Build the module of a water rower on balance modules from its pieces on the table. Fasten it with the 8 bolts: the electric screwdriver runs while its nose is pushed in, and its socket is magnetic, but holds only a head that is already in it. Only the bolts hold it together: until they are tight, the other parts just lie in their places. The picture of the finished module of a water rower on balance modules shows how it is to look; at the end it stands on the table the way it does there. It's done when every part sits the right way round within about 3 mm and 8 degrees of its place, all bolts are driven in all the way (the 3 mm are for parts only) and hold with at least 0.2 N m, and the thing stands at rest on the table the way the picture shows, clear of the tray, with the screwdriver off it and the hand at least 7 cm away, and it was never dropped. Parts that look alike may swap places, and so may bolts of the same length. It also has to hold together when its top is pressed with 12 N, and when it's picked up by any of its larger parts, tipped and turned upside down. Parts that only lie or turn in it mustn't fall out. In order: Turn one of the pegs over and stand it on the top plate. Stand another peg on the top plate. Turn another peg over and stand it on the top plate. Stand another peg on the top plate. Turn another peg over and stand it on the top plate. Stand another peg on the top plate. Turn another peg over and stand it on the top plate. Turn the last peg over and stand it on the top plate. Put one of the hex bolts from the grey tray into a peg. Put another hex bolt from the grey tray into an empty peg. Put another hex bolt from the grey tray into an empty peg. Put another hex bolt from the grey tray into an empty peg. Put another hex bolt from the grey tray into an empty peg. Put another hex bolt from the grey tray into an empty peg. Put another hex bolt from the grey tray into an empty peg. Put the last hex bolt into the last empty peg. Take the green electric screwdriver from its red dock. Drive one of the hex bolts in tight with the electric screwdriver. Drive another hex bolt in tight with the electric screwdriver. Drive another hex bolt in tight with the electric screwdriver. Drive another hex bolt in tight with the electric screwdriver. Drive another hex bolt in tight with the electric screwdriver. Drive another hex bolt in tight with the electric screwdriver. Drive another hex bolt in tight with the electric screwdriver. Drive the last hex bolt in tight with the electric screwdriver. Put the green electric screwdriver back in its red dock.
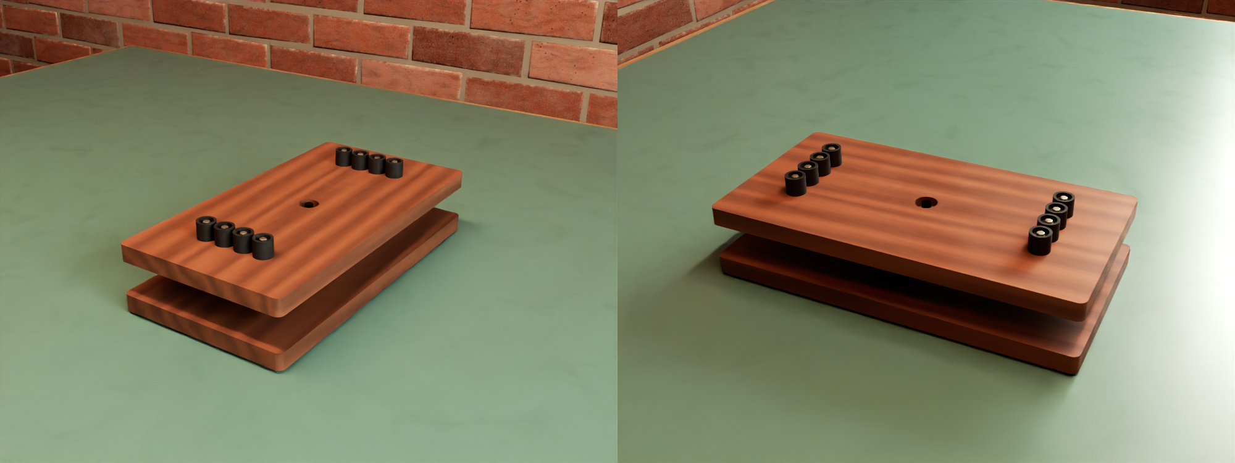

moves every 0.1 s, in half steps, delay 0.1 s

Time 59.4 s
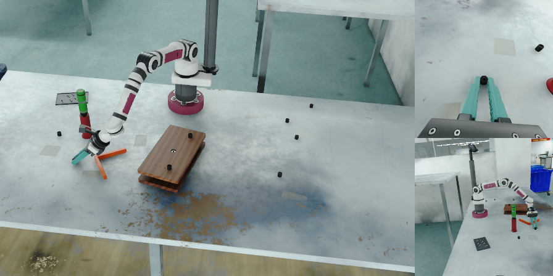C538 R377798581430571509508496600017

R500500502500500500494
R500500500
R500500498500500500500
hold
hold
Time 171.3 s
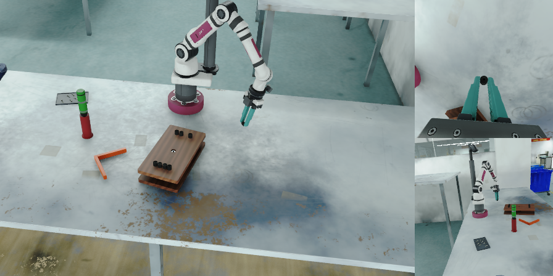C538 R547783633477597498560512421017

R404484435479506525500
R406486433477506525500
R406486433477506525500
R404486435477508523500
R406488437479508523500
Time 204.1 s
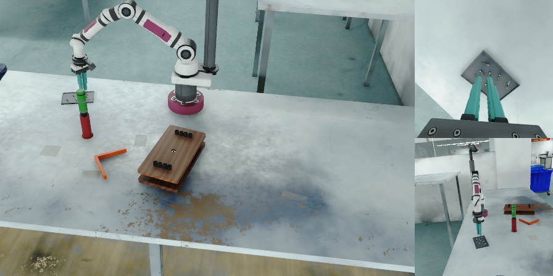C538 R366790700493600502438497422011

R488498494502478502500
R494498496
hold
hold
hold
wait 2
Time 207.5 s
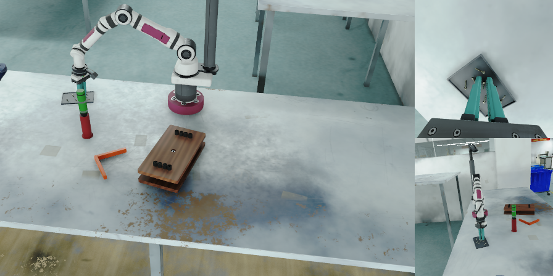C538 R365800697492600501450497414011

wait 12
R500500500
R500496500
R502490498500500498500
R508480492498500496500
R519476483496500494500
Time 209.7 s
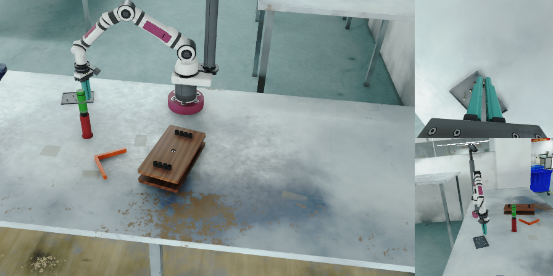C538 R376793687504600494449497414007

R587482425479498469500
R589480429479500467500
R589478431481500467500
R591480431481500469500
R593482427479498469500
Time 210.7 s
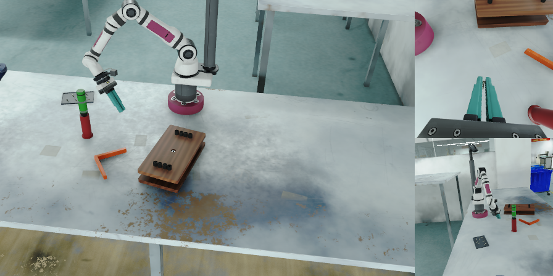C538 R424783649552578465449496414007

R585476431479500467500
R583476431479500467500
R585474431479500469500
R587476431481500469500
R587478431481500469500
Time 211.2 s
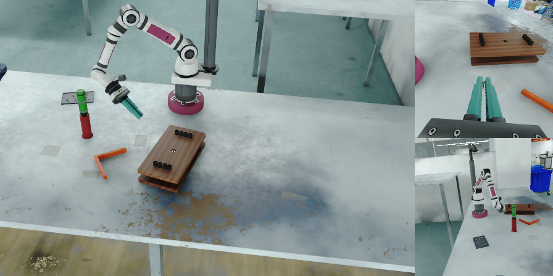C538 R446776631571554455449496414007

R585482429481500469500
R581486429481500471500
R572490437483502473500
R560490450487502478500
R541492467491502486500
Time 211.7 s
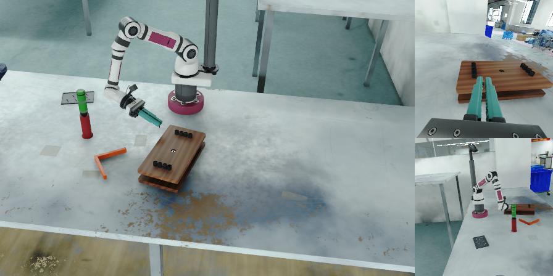C538 R468771613582527449448496414007

R523496481494502492500
hold
R502500498
hold
hold
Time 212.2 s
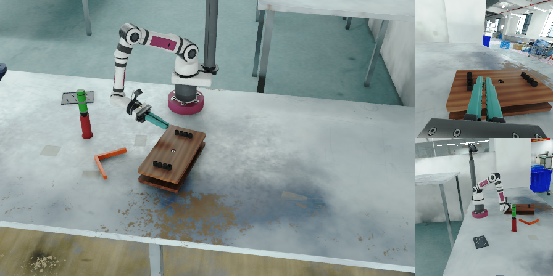C538 R474770609583518447447496415007

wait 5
R502500500
R506500502
R514502507
R522502511
R530502513
R533502515
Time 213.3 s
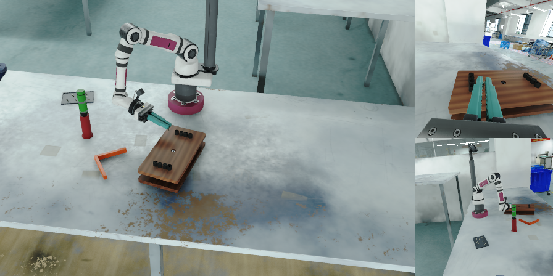C538 R477770610583518447447496415007

R531504515
R524506511
R516510507500498500500
R508510504
R502510502
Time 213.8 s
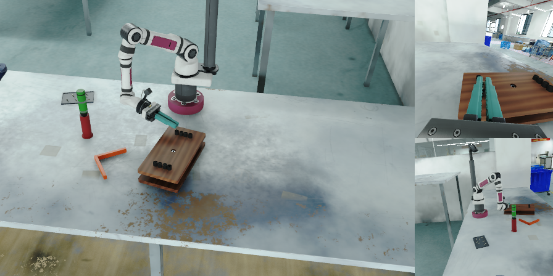C538 R484772613583518448447496415007

R500510500
R500508500
R500506500
hold
hold
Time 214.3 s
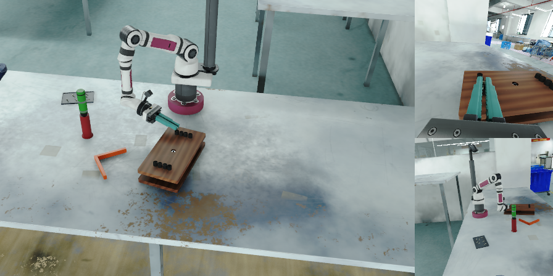C538 R484774613583518448448496415007

R500502500
hold
hold
hold
hold
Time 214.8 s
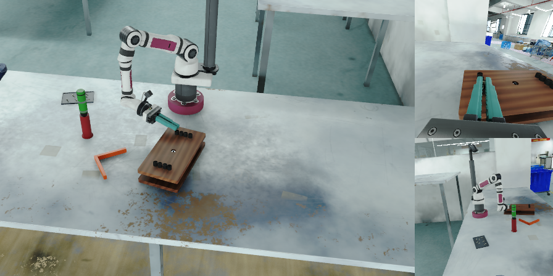C538 R484774613583518448448496415007

hold
hold
hold
R500504500
R500506500
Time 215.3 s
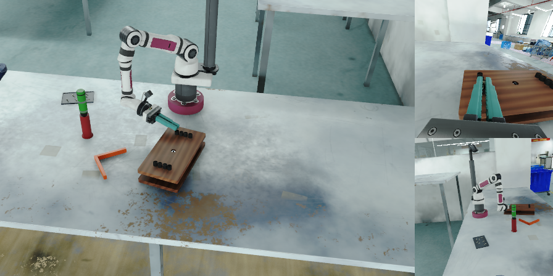C538 R484774613583518448448496415007

R500508500
R500508500
R500506500
R500504500
hold
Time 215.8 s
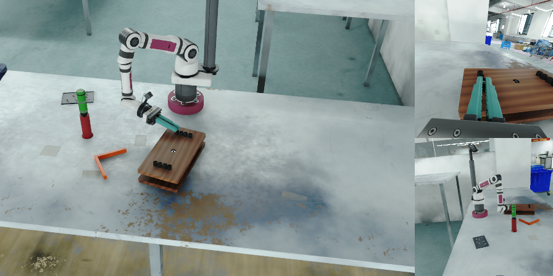C538 R484776613583518448448496415007

hold
hold
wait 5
R500500500500500500514
R500500500500500500504
hold
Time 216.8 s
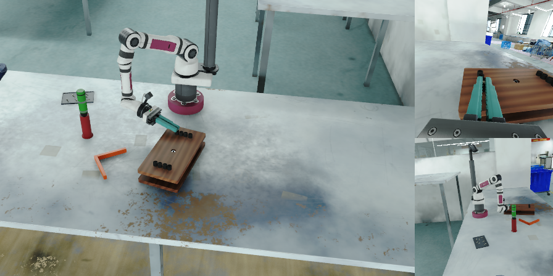C538 R484776613583518448448496415007

hold
hold
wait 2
R500498500
R500494500
R500488500
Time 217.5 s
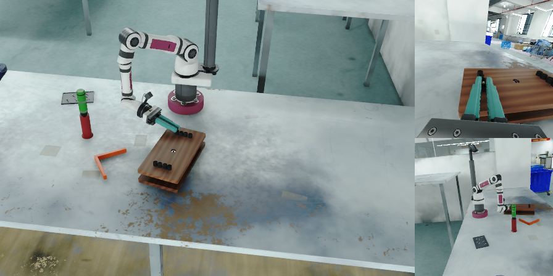C538 R484776613583518448448496415011

R498482502
R490478508496496502500
R479478517492492506500
R463484531486482513500
R448492546477474521500
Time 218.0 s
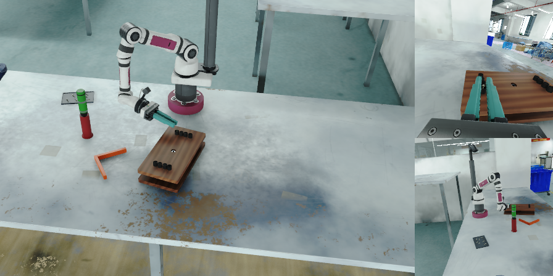C538 R481771616585519450451491413011

R434504560471466527500
R425512569465460531500
R419514573465458535500
R417512573465458535500
R415514575465456535500
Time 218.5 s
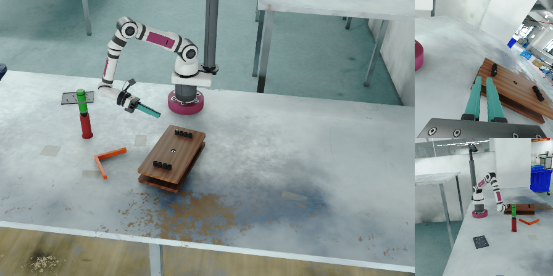C538 R461774633590532471487457411011

R417518575467454533500
R413518573467452533500
R409518569467452533500
R405516569467450533500
R403516573469450533500
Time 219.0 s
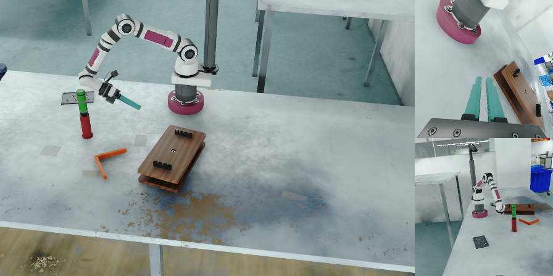C538 R440778650586550492530436429011

R401516572469448533500
R401518570469448533500
R401520568469448531500
R402518566469448531500
R400516562471448531500
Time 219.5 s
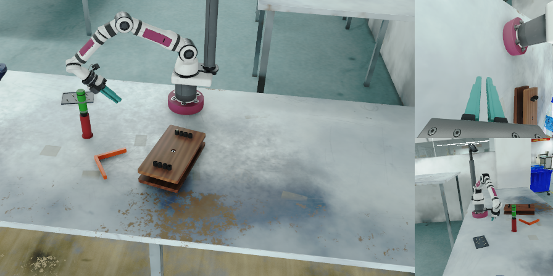C538 R410784670567574510574437477011

R396514560471448531500
R396514558471450529500
R398512556471450529500
R398512554473450529500
R398512552473448531500
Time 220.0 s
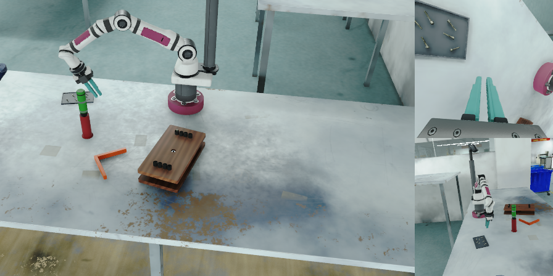C538 R383787684541591512586457528011

R398514552473448531500
R400514554473450531500
R410512551477456529500
R422506541479462527500
R441504528485472521500
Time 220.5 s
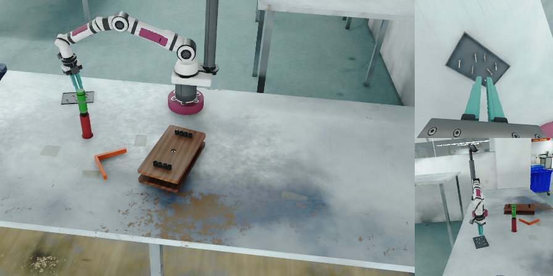C538 R358789696515599502572488569011

R461504519491482514500
R480504509496490508500
hold
R498500502
hold
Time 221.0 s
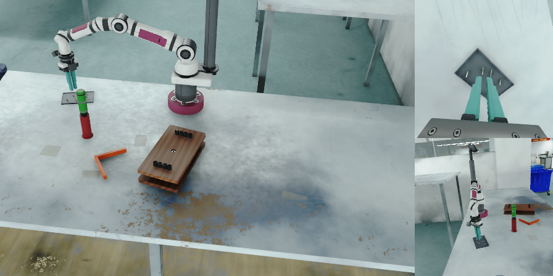C538 R351790699507600497564498577011

hold
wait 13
R498506500
R494512502
R488520506
R486526507
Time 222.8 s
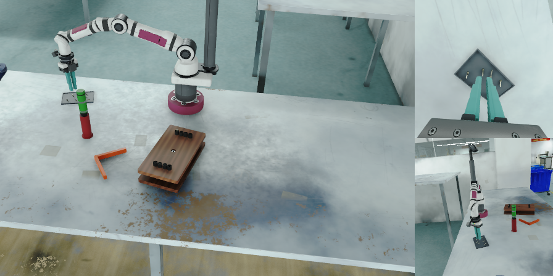C538 R351791699507600497564498577011

R488530508
R488530508
R492526506
R496522502
R498516500
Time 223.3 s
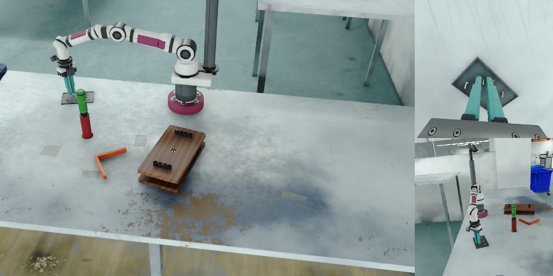C538 R348798701507600497564498577011

R498510500
hold
R500502500
R500502500
R500502500500498500490
hold
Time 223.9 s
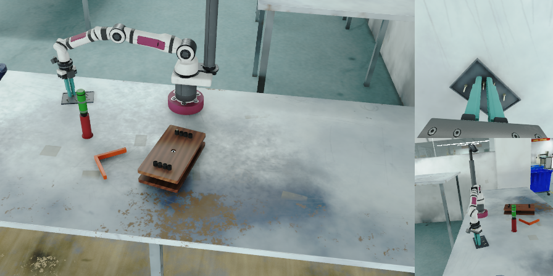C538 R347800701507600497564498577011

hold
hold
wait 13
R500500500
R500496500
R502488498
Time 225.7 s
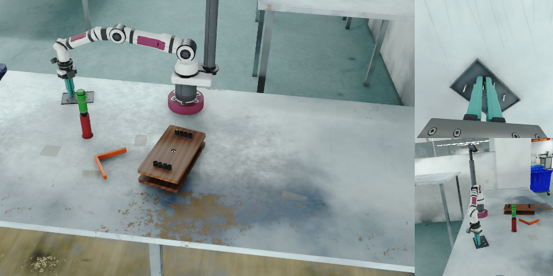C538 R347800701507600497563498578007

R508480494502500500500
R519474483508498502500
R533474469514494505500
R550476456518492509500
R566482448522490511500
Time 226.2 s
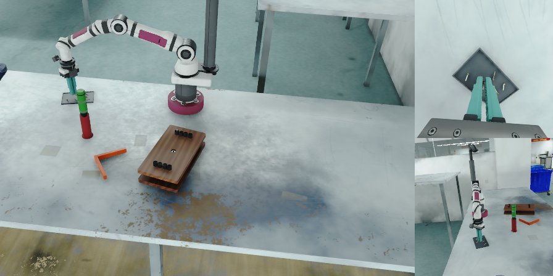C538 R351796698504600502562496579007

R574484443526488513500
R576486441525486515500
R576486439521486517500
R580486435519484519500
R585486431517484519500
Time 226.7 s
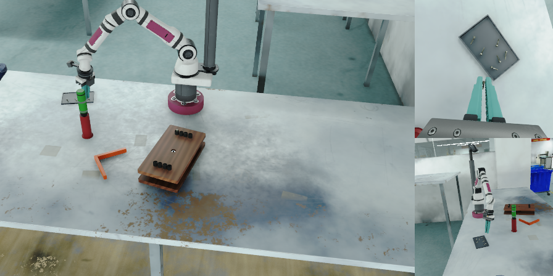C538 R371791681486596523553487584007

R584490433515484519500
R582492435513484518500
R580492435513482520500
R580490435511482522500
R584488437509480524500
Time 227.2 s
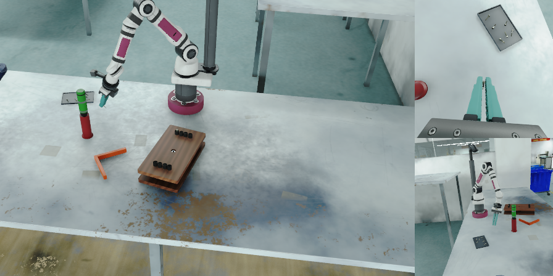C538 R393787664463587532542485590007

R586486439507480524500
R586484441507478526500
R586484441505476530500
R590486439503474532500
R588488439501472532500
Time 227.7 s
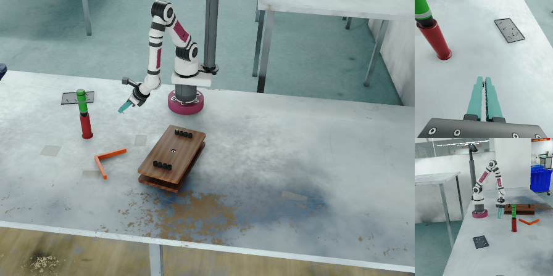C538 R416783648437573527527488596007

R586490439499470532500
R584490441495468532500
R588486443493464532500
R592480445493462532500
R596478447491460530500
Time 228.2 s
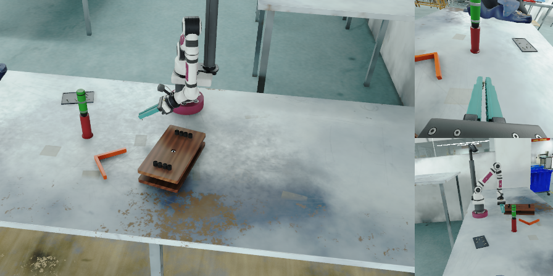C538 R439778633414550503500495600007

R598476450489458530500
R598474448487456528500
R596476447487458526500
R588480453489462522500
R571486463489470518500
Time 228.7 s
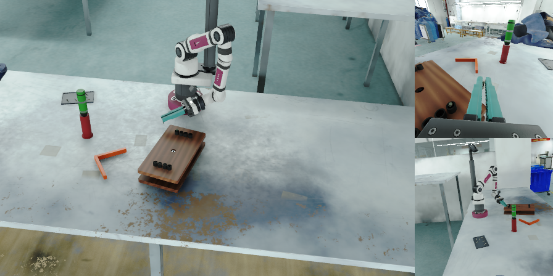C538 R465771619410527466465500594007

R547492474492478512500
R527496485496488506500
hold
hold
hold
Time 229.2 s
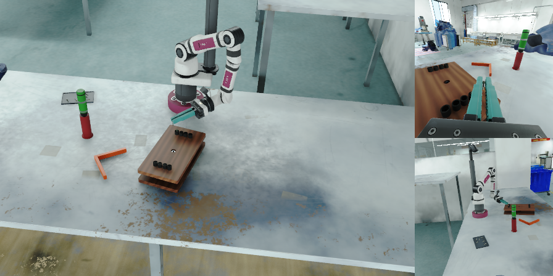C538 R474769614414519453452501588007

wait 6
R502500498
R506500496
R512500490
R519502485
R525502481500498502500
R529504479
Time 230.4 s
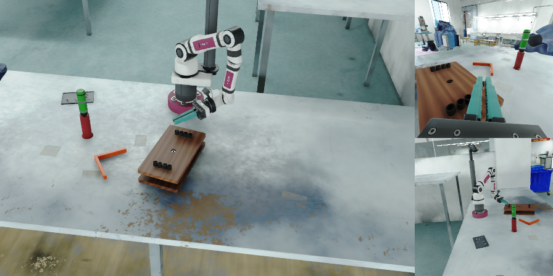C538 R476770612413519454453501588007

R529506479
R523508483
R514508489
R508510494
R504510496
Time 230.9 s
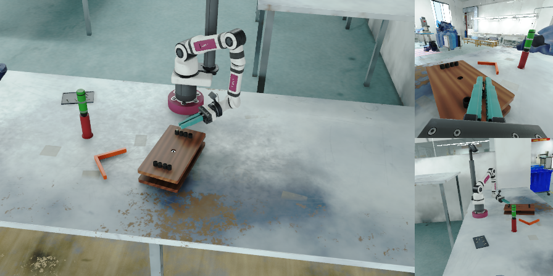C538 R482771608414518453452501588007

R500510498
R500508500
R500506500
R500504500
hold
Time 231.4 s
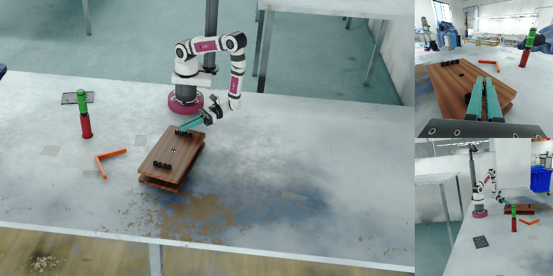C538 R483773607414518452452501588007

R500504500
hold
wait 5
R500502500
R500500500
R500498500
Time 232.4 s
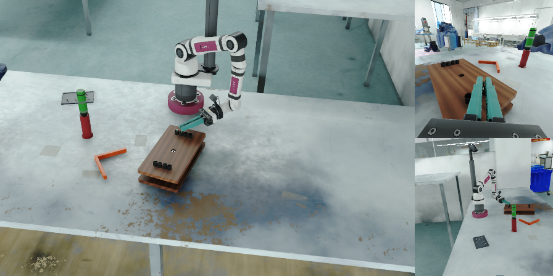C538 R483773607414517452452501588007

R498496500
hold
R500500502
R500504502
R500504500
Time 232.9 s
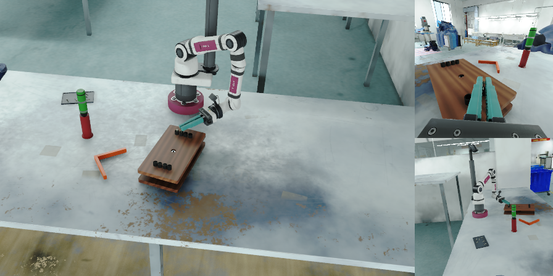C538 R483773607414518452452501588007

R500504500
hold
hold
hold
hold
